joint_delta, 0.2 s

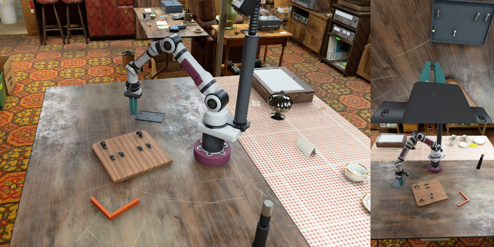R joints 91 44 89 -15 52 56, -14 -465 74, -1 -4 -100, -33 94 -4, 8. Camera 1142 506 932, -74 -42 -52, -51 86 3

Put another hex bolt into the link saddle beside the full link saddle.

R440469537514482584492
